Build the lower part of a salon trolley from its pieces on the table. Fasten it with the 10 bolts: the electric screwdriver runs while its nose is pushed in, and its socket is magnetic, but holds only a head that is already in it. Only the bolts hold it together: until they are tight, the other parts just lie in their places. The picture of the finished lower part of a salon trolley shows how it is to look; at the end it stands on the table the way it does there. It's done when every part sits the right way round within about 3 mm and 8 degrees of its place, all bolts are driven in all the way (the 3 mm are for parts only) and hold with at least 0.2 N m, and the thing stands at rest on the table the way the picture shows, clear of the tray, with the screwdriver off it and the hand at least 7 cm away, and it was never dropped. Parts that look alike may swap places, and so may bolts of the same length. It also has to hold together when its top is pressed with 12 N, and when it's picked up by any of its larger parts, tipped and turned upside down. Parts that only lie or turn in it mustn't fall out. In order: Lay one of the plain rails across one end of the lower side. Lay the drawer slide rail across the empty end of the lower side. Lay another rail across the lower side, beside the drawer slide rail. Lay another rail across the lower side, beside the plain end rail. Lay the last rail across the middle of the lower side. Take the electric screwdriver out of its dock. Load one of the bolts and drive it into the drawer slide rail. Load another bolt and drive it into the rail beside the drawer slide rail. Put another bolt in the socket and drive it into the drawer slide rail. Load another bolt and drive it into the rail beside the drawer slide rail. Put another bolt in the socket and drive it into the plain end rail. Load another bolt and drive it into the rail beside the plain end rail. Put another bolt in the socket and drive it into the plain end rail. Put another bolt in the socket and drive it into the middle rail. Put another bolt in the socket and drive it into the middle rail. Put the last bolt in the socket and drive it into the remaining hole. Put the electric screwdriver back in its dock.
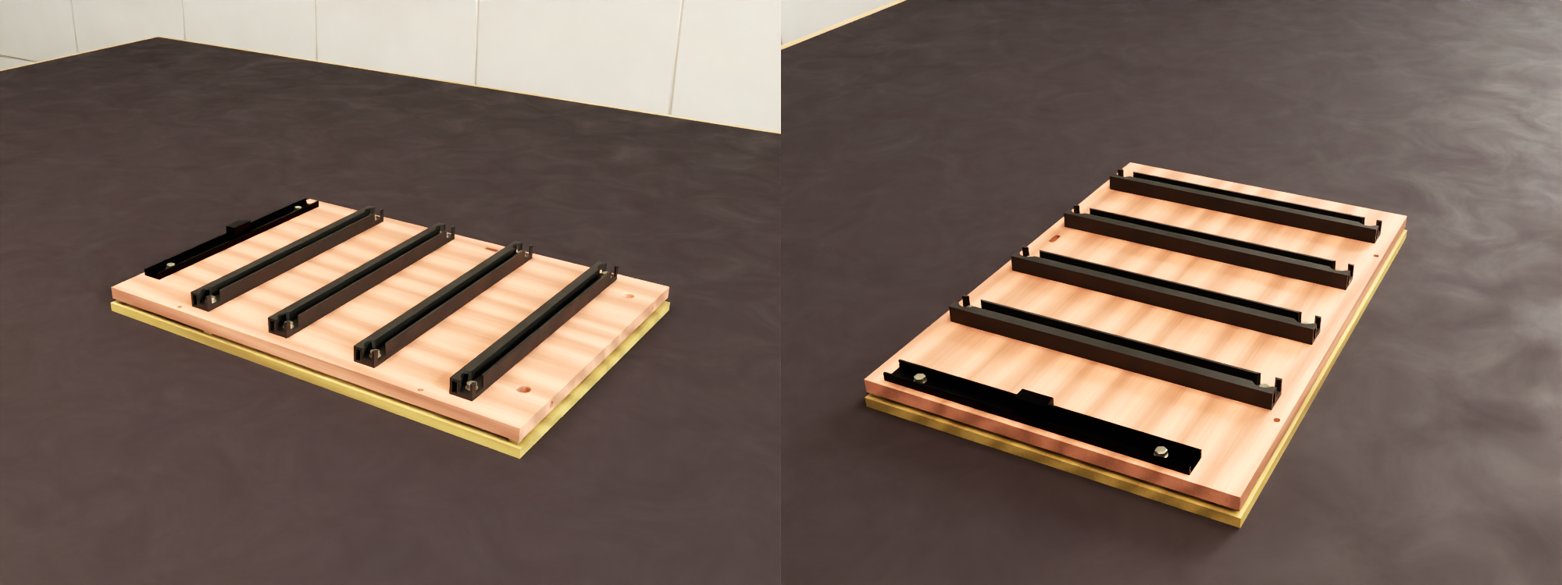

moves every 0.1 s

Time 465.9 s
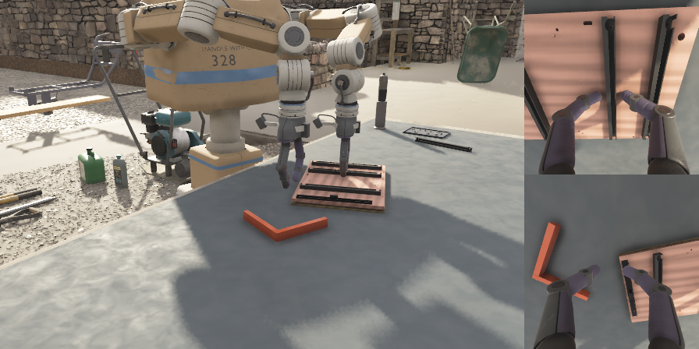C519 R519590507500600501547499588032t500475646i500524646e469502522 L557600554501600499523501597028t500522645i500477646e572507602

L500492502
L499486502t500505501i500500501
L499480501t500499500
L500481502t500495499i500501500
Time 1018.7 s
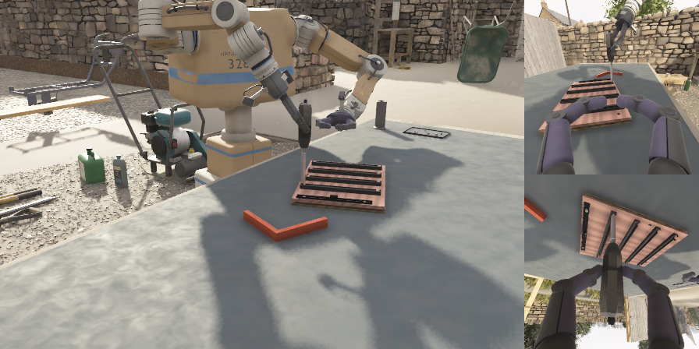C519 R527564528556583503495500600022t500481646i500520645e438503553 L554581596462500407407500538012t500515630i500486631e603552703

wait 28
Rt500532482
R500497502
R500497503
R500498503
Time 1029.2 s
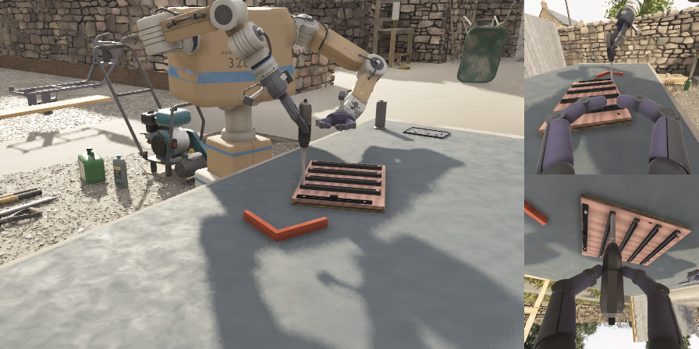C519 R527564529557582500500500600022t500481646i500520645e439512552 L554581596462500407407500538012t500515630i500486631e603551703

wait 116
L500498502
R499494502 L503499508t500498499i500504498
R499489502 L506499515501500500500t500496498i500507497
R499485504 L514498522505501496500t500496498i500507497
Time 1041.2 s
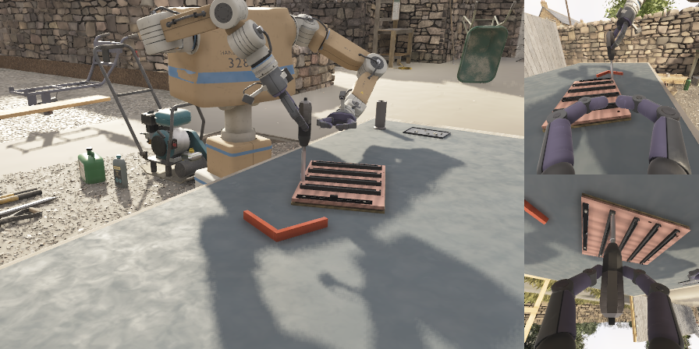C519 R527562529557582500500499600022t500481646i500520645e439511552 L556581598463501407407500537007t500513629i500489629e604550706

R498484506500499500500e500487501 L522497525510502491500t500501501i500498501
R497481509 L532498527516504486500
R495479512500499500500e495483502 L539499528520505483500
R494478518500498500500 L544499527522506481500e509448524
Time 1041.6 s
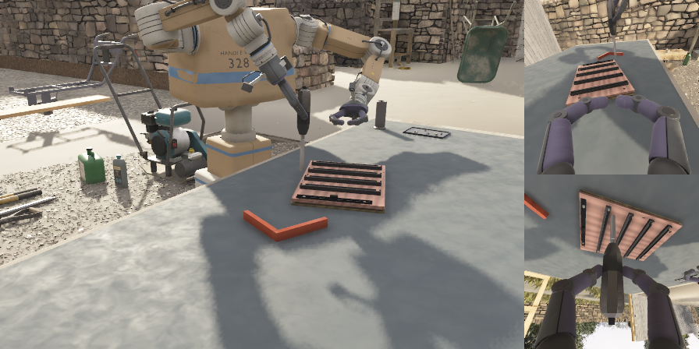C519 R526556531557583501499500600022t500481646i500520645e437505553 L566582608461522410409507541008t500513630i500488630e610534718

R493479524500496500500 L548499527524508480500
R491481527500496499500e488488501 L550497526524509481500
R489485528500496500500 L550496526525509481500
R490485530501496500500 L549495524525509482500
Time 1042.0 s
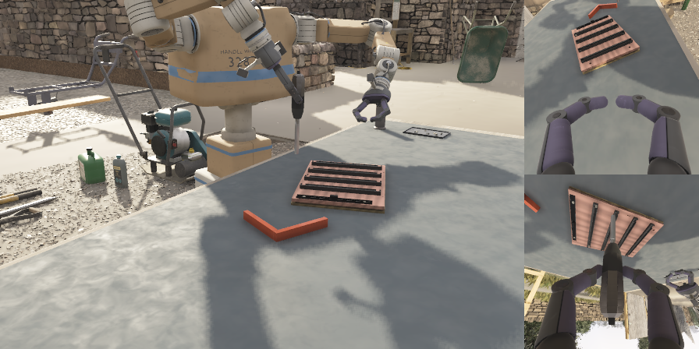C519 R523548543557582503494501600022t500481646i500520645e431500553 L588583621464563431419516556010t500514630i500487630e611517723

R491485530501496500500e490489503 L548497522525510483500
R491486528501496499500 L550498523526512483500e501468459
R491489525501497500500e492493502 L550499523526512484500
R493491521501497500500 L544497521523511485500
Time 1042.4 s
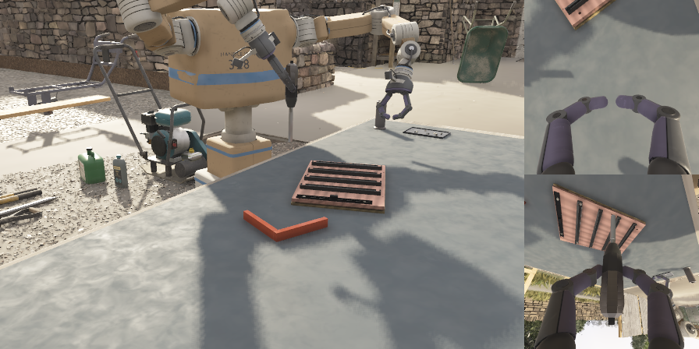C519 R519543554557582506490500599022t500481646i500520645e427497554 L609584632473589462432510573010t500514630i500487630e612505710

R494492518 L535497519521510487500
R495496515500498500500 L525498515516507491500
R496496510 L517497508510504494500
R497497506 L509498505506502496500
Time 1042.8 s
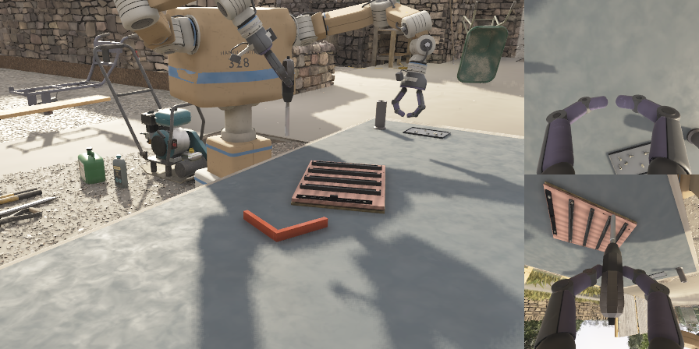C519 R518542560557582507487500599022t500481646i500520645e425496554 L621583638482597485441501581010t500514630i500487630e609498697

Rt500533481 L503498502503501498500
hold
hold
Rt500533482
